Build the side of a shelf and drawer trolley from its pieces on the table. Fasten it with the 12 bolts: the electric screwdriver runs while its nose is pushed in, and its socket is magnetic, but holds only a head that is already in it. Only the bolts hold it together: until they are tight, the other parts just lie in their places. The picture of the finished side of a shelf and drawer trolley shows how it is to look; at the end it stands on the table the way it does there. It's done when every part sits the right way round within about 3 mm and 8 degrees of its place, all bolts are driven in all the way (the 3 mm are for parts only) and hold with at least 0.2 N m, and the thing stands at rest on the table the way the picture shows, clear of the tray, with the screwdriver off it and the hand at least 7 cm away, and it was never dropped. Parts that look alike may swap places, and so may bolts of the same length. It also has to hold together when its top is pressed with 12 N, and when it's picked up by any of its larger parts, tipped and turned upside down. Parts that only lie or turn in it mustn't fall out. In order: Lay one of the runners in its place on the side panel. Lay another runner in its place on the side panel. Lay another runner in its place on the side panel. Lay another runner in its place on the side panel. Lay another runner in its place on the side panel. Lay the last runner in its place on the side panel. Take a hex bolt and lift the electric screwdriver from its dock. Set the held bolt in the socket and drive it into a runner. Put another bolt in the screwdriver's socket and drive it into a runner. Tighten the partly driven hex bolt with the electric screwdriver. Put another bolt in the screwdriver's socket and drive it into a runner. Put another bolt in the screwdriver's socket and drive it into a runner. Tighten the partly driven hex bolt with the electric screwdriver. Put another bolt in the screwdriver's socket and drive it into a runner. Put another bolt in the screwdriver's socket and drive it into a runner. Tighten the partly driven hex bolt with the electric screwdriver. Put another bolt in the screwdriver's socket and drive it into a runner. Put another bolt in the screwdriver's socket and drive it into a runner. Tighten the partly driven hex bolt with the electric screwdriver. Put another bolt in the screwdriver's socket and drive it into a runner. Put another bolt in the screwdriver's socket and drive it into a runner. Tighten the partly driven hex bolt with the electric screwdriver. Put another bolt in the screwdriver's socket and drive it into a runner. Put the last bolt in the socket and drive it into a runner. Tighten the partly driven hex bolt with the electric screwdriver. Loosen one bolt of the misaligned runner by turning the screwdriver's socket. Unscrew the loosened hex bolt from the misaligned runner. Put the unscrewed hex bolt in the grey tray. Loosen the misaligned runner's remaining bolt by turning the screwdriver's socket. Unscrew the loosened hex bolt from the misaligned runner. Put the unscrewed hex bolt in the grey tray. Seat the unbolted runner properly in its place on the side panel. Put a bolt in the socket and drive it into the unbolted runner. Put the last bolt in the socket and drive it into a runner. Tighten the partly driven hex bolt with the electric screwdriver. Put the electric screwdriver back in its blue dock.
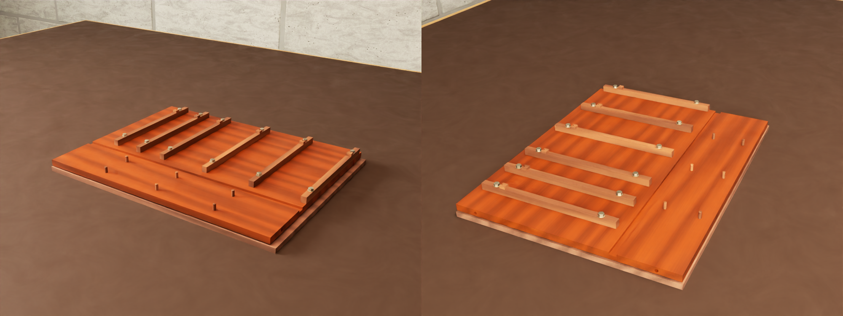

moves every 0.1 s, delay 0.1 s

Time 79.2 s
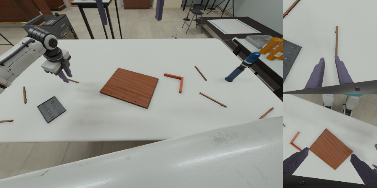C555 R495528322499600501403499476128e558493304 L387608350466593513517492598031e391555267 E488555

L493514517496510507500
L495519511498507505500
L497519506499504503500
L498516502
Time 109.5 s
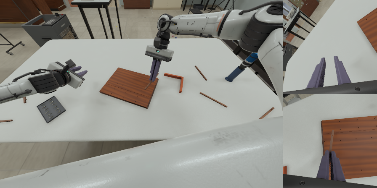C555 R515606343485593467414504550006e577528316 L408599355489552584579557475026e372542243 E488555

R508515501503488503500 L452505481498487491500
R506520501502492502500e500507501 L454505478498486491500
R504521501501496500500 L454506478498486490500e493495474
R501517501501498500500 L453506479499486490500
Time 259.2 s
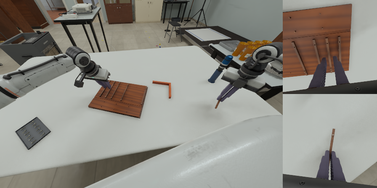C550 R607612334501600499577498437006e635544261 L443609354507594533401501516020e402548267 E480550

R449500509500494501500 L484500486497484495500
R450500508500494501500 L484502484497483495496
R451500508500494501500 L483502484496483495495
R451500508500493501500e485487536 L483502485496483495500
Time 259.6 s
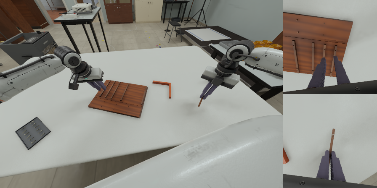C550 R584612338501600499583499444006e632540275 L436608347506595530401509491023e396548262 E480550

R449500509500493500500 L483502485496482495505
R447500509500494500500e476485540 L484501485497482495500
R447500508500494501500 L484501484496483495500
R449500509501494501500e470488536 L483500484496483496500
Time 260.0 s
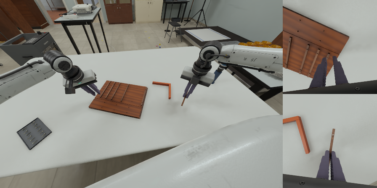C550 R561614341501600498588498453006e622536293 L429611340506596527408516464018e391550256 E480550

R451501508501494501500 L482501483496483496500
R451499510500494501500 L482500484497483496503
R450499509500494501500 L483501485497483496500
R450500509500494500500e459493528 L483502485497483496500
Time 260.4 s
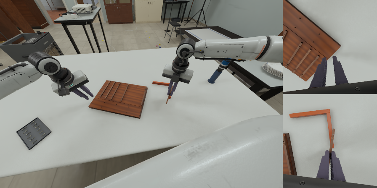C550 R538614344501600498592499461006e607531308 L421610332505597524422519440018e385550250 E480550

R450501509500494500500 L483502485496482497495
R450500510501494501500 L483502484496482497500
R450501509501493501500 L484501484497483497494
R449500508500493501500 L484500484497483497504e490497486
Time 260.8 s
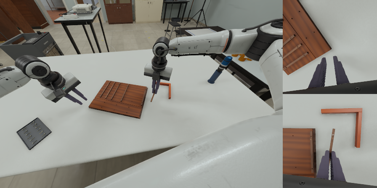C550 R516614348501600498595498470006e587530319 L413612325504598520443519420021e381550244 E480550

R450501508500494501500e453500511 L483501484497482497500
R452501508501494500500 L483501486497482497500
R459504508501495500500 L484500485497483497500
R471512505501497501500 L484501484497483497500
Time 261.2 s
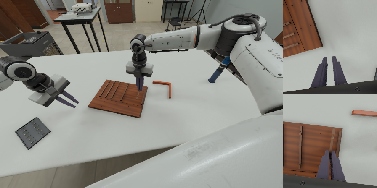C550 R493613351502600498598498480006e565529324 L406610318504598517467518407015e378548238 E480550

R482517504501498501500 L484502484497482498500
R492518502 L484502483497482498500
R497514500 L484501484497482498503
L483501485497482498500
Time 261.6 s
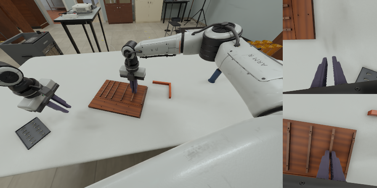C550 R486620352501600499598499482006e555533325 L399611310503599514495514401015e375548231 E480550

L483502485497483498500
L483502484497483498495
L484501484497482499500e496495487
L484500484497482499500
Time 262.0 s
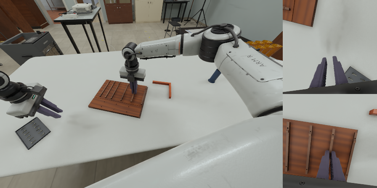C550 R486621352501600499598499482006e555534325 L392612302503599511523510403015e373548225 E480550

L484501485497482499500
L484502485497482499500
L484501485497482499500
L484500484498482500500
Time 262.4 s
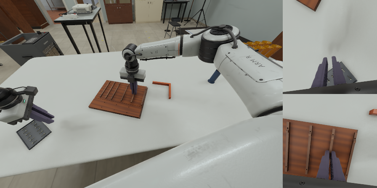C550 R486622352501600499598499482006e555535325 L386613295502600507549505413013e371548219 E480550

L483500484498482500503
L483501484497482500500
L483501484497482500500
L483501484498483500495
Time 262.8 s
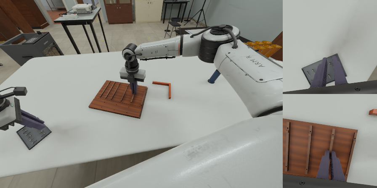C550 R486622352501600499598499482006e555534325 L379614288501600504571502430016e370547213 E480550

L485505486498485500500
L488512490498487500500
R500501501 L492517494499491500505
L496517496
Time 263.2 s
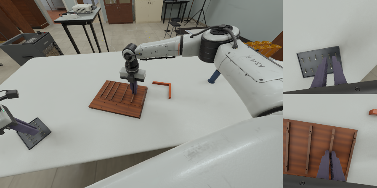C550 R486622352501600499598499482006e555534325 L373617282501600501585500447011e370547209 E480550

L499513498
hold
hold
hold
